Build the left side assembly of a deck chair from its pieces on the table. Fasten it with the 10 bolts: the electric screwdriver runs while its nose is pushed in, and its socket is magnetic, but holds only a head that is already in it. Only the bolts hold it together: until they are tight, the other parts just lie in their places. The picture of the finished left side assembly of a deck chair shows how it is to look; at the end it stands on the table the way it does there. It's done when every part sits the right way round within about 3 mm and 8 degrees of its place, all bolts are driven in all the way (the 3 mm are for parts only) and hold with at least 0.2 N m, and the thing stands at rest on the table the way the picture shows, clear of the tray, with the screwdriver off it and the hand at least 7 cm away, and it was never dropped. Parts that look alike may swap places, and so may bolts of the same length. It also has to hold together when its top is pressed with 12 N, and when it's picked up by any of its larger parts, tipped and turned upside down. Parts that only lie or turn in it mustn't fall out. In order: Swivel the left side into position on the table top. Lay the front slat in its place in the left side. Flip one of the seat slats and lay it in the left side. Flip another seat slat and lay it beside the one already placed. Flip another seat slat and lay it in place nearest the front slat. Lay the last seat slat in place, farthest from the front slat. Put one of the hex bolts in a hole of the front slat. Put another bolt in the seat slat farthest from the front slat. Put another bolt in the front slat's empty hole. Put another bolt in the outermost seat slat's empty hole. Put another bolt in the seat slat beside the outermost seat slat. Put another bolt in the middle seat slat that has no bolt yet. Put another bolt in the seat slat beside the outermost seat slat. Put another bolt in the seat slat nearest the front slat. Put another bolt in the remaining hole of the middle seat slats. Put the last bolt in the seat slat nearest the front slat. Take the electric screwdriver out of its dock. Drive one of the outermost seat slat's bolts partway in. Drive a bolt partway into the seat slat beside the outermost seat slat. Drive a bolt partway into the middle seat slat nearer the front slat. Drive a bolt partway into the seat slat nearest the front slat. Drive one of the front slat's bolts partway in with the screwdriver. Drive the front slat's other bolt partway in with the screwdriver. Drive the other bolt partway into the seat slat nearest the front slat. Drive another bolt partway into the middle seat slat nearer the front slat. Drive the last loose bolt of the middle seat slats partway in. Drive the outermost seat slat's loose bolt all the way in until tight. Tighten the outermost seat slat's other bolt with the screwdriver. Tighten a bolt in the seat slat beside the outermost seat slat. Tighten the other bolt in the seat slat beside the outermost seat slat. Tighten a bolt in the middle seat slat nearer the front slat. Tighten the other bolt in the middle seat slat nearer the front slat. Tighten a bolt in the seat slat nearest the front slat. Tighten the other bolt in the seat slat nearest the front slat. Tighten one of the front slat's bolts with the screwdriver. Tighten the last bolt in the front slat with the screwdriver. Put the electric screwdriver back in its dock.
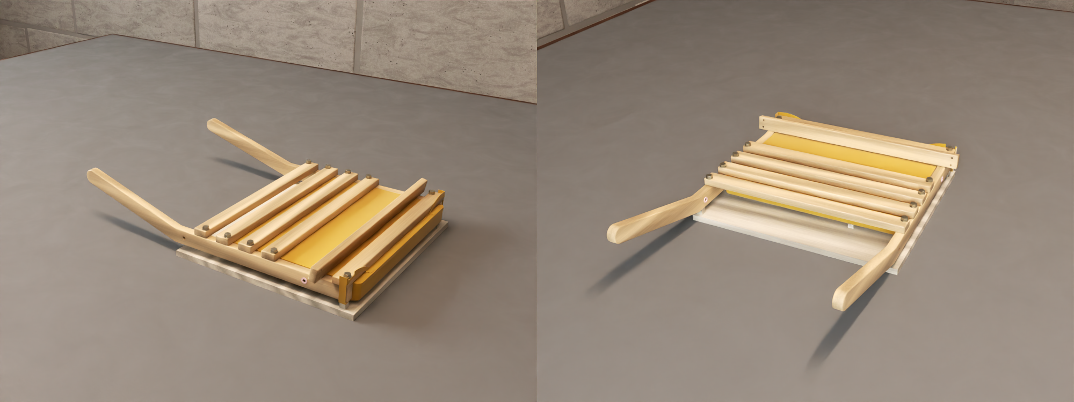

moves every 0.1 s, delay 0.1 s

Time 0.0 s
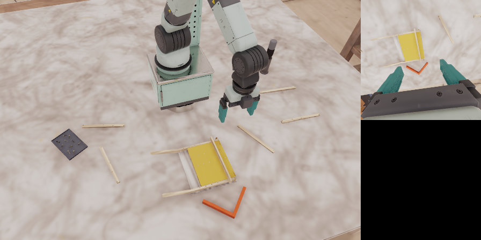C552 R547674388500600500595500530094e510572447

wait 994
R499502500500500500491
R496513502502500500500
R491528504503500501477
R487541505504500502500
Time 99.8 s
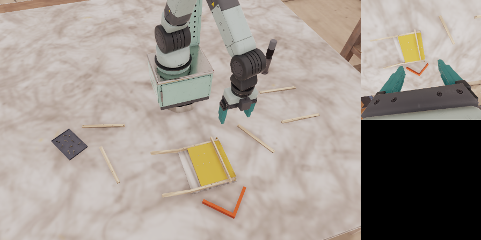C552 R546678388500600502595500530078e510573446

R484547506506501502486
R482548506506501502500
R481548506506500502486
R482547507506500501500
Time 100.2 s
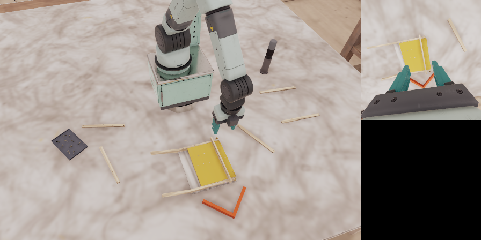C552 R537701391496599512595500530043e515581432

R483547508506500501490
R485542507505500502500
R489534505503501502500
R494520502502501501500
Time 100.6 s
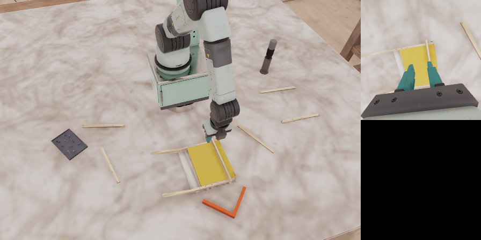C552 R531720394494598519596500529033e517591419

hold
R500500500
hold
hold
hold
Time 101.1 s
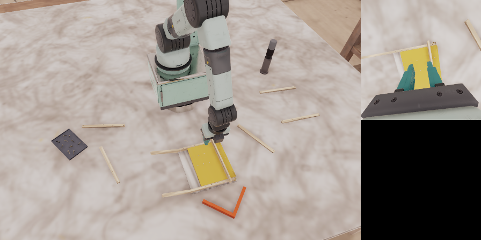C552 R530721394494598520596500529033e517592418

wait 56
R504504497498500499497
R512515492494500498500
R520525488491500497492
R525533485488500497500
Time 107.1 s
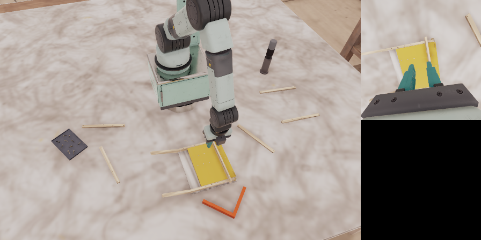C552 R535727391496599513596500529025e521596416

R523534485488500497500
R514528491492500497500
R506522496
R502517499
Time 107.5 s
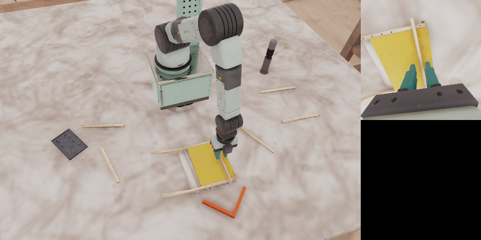C552 R542739387500600501596500529025e528603413

R501512500499500500500
R500506500
hold
hold
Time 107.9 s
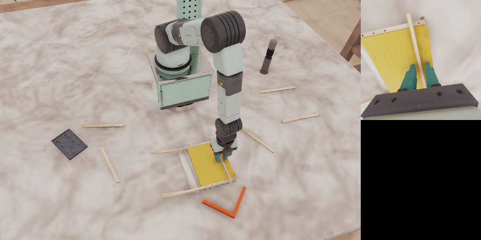C552 R542743387500600500596500529025e530608411

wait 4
R500500500500500500497
hold
R500500500500500500497
R500500500500500500497
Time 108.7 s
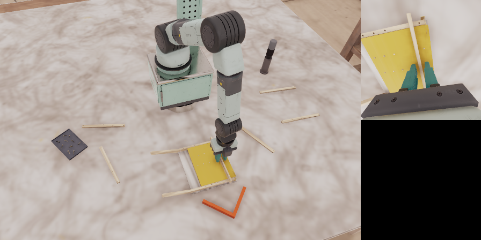C552 R542743387500600500596500529021e530608411

hold
R500500500500500500497
hold
R500500500500500500497
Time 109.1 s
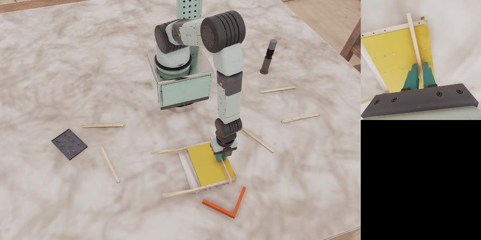C552 R542743387500600500596500529016e530608411

hold
R500500500500500500497
hold
R500500500500500500497
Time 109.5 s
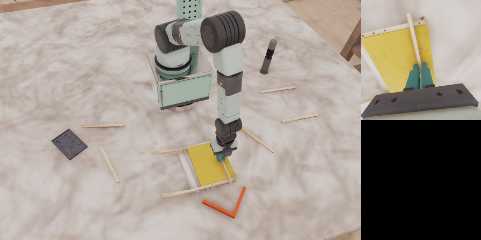C552 R542743387500600500596500529010e530608411

hold
hold
hold
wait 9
R500501498500505500500
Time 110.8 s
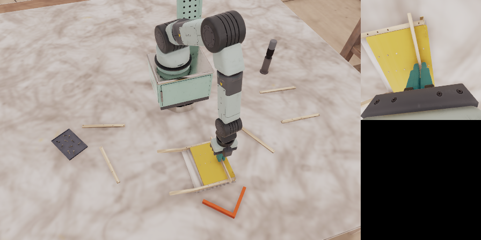C552 R542743387500600500596500529007e530608411

R500501496500511500500
R500501494500514500500
R501501494500514499500
R501501493500514499500
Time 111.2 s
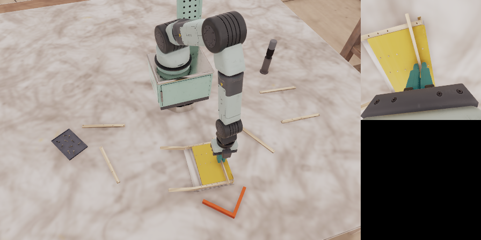C552 R542743385499600500599501515008e531608411

R501501493500514500500
R501501494500513500500
R500501494500513499500
R500501493500513499500
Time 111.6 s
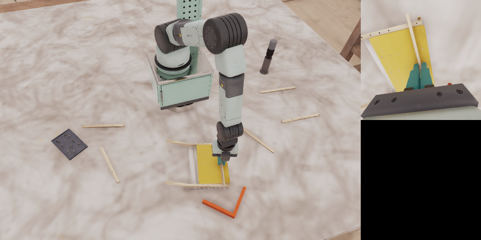C552 R543743382500600500600500497007e531609411

R499501493500514500500
R499501494500514500500
R499501494500513500500
R498501494500513500500
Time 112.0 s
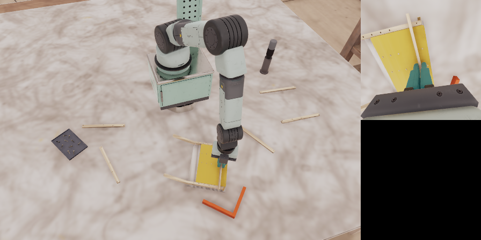C552 R542743379500600501598500478007e532610410

R497501494499514500500
R497502495499513500500
R498502494500513500500
R498502494500514500500
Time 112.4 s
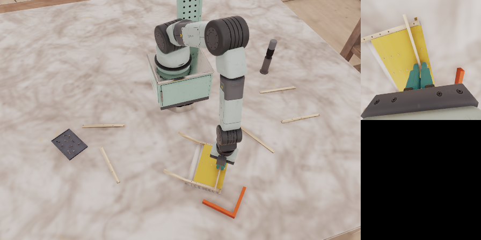C552 R541743377500600500592501461009e533611410

R497502494500514500500
R497502495500514499500
R497502495499513499500
R496502496500514500500
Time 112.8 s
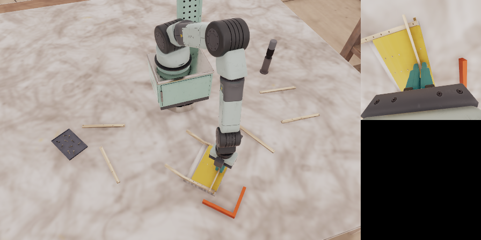C552 R540743374500600500583500445008e533612410

R496502495500514500500
R496502495500514500500
R495501495500514500500
R495501496499514500500
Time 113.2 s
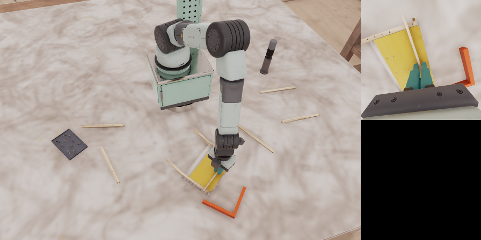C552 R538743372500600501570501428008e534613410

R496501496499513500500
R497502497499509500500
hold
hold
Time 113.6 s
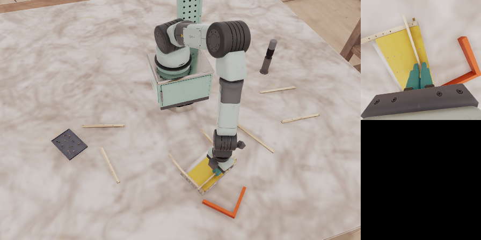C552 R537743371500600500562500421008e534613410

R499502499500502500500
hold
hold
hold
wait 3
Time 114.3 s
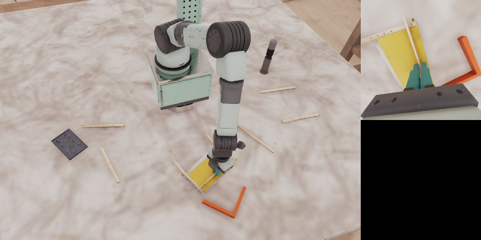C552 R537743371500600501561501421008e534613410

hold
R500502499499501500514
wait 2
R500501500
hold
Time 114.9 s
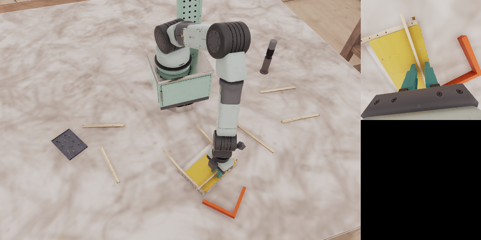C552 R537744371500600500560500420022e534613409

hold
R500497500
R500490500
R500484500
R501482501
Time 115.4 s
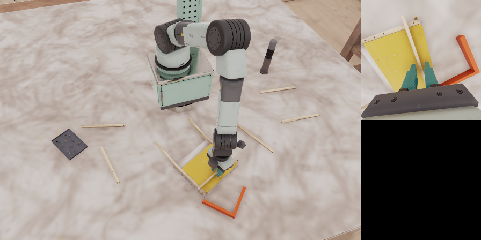C552 R537741370500600500560500420022e534612410

R501484501
R500491500
hold
hold
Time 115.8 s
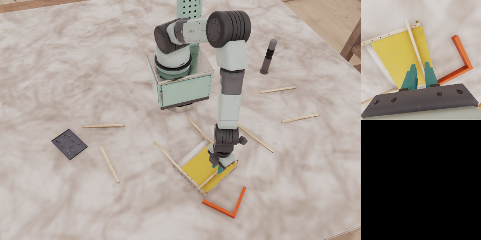C552 R537735371500600500560500420022e534607413

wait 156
R501498501500499500504
R504491504501496500500
R509487508502492501500
R515491511502487502500
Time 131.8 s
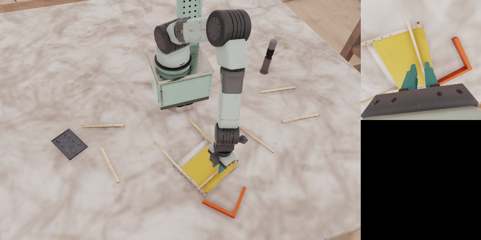C552 R539733372500600501564501423022e534605416

R519496514503484502508
R519498515504483502500
R519499516504483502500
R520499517504482502500
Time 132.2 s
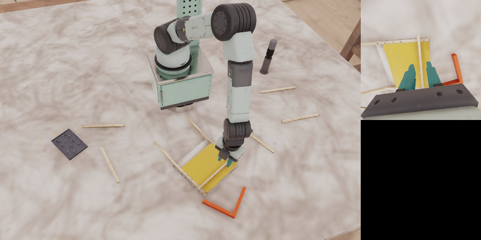C552 R545731377496600504578505438030e538604419

R519499515503482502506
R519499514504483501500
R519499515505483501503
R518499516504483501500
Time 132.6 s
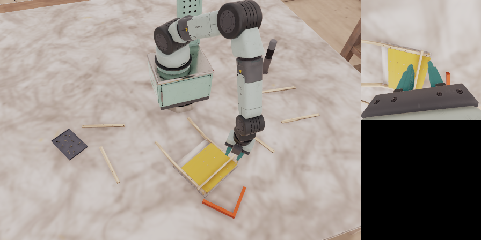C552 R554731384492599508592510462036e543605422

R519499516504483501503
R520498516505483500500
R519499516505483500503
R519499516505483500500
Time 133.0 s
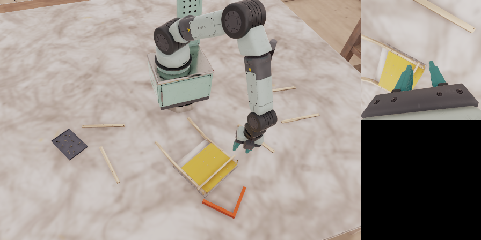C552 R563730392488598513599513491045e547606426

R520499516506483500503
R519499516506483500500
R519499515505483500503
R520499515505483499500
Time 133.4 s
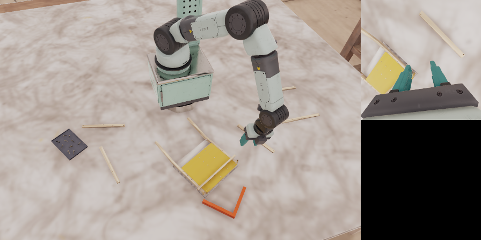C552 R572730399483597518597513519051e550608427

R520498515506484499503
R520498515507484499500
R519499516507483499503
R519499516506483499500
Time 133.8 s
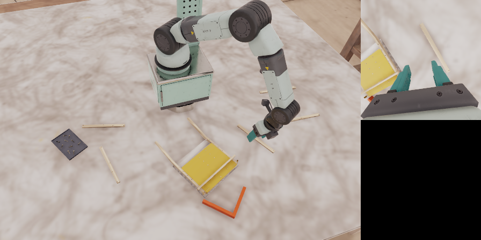C552 R580729405480596521591510541054e553610428

R520498516506484498503
R519498515507485498500
R516499513506487499500
R509499507503492499500
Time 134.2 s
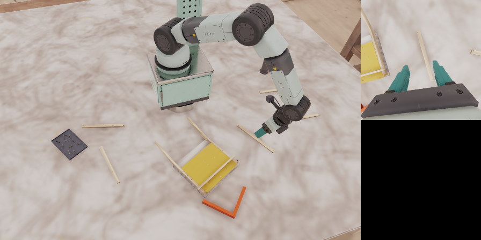C552 R589728413476594526576501565060e556614429

hold
R500500500
hold
hold
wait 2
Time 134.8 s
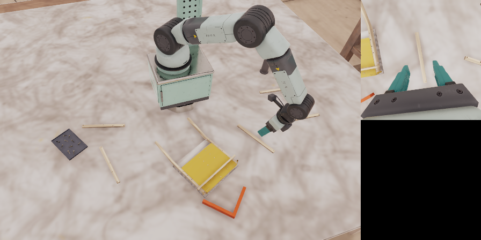C552 R591728414475593526573500568060e556615429

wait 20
R498505502498500498497
R495515506493500494500
R491524510489500490500
R489528511488500488497
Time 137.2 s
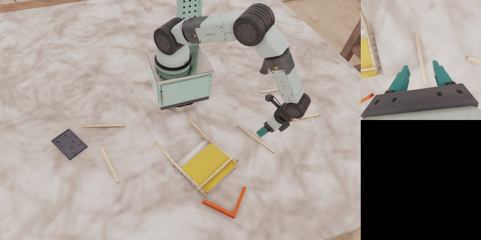C552 R589731415479595522573500568057e556613430

R489528510488500489500
R490528509488500490497
R492526507491500492500
R496519503496501495497
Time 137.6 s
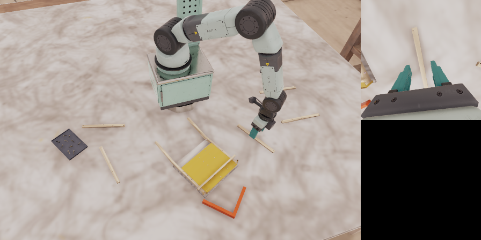C552 R584745421497600502573500569051e559612435

R499513501
R500508500500500500497
R500505500
R500502500500500500497
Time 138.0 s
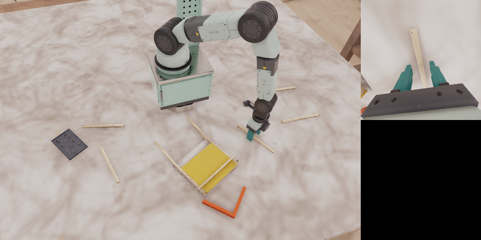C552 R584750421500600500573500568045e560615434

hold
R500500500500500500497
hold
R500500500500500500497
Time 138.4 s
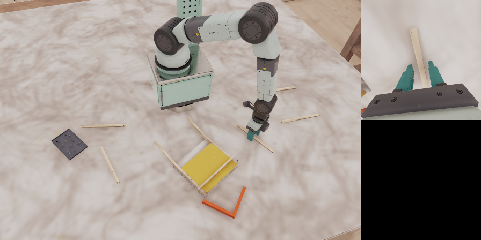C552 R584751421500600500573500568039e561615434

hold
R500500500500500500497
R500500500500500500495
R500499500500500500495
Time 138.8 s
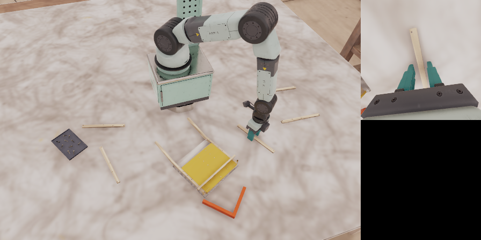C552 R584751421500600500573500568033e561615434

R501499501500500500495
R501500501500500500495
R500500500500500500495
R500500499500500500495
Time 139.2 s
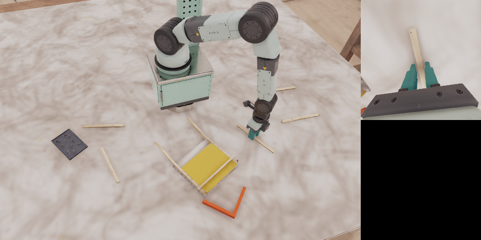C552 R584751421500600500573500568023e561615435

R500500500500500500495
R500500500500500500495
R500500500500500500495
R500500500500500500495
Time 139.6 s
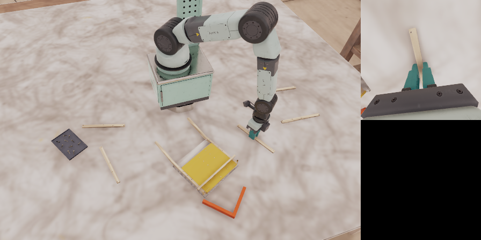C552 R584751421500600500573500568014e561615435

hold
hold
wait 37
Re498500496
Re496500493
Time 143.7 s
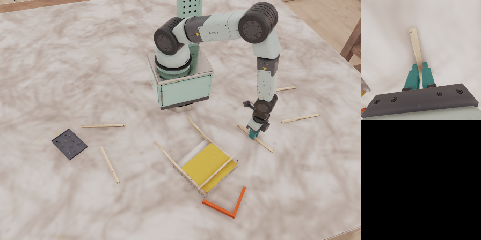C552 R584751421500600500573500568013e561615435

Re495500492
R500496500
R500485500
R500477500498499501500
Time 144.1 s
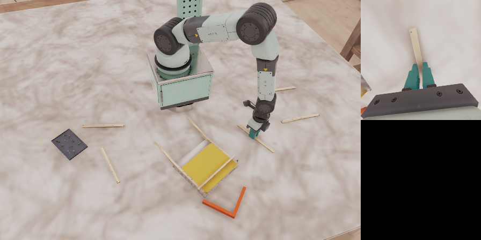C552 R584749421500600500573500568013e559614432

R499473500494499503500e499477523
R497477501490499505500
R497485501487499506500
R497491502485499507500
